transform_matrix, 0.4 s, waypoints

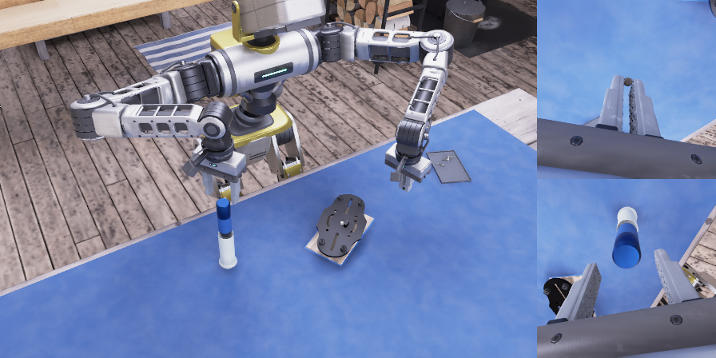R 361 -277 1013, 0 0 -100, -82 -57 0, 58. L 440 232 874, -6 20 -98, -96 -29 0, 8. Base. Camera 1171 -601 1854, -65 36 -68, 48 88 0
right matrix: 0.570 -0.822 0.004 0.361 -0.822 -0.570 0.002 -0.277 0.001 -0.005 -1.000 1.013; gripper: 0.058
left matrix: 0.281 -0.958 -0.065 0.440 -0.937 -0.288 0.200 0.232 -0.210 0.005 -0.978 0.874; gripper: 0.008
base: 0.000 0.000 0.000

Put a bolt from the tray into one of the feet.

right matrix: 0.570 -0.822 0.004 0.361 -0.822 -0.570 0.002 -0.277 0.000 -0.005 -1.000 1.013
left matrix: -0.057 -0.998 -0.005 0.465 -0.995 0.057 -0.079 0.140 0.079 0.000 -0.997 0.873; gripper: 0.000
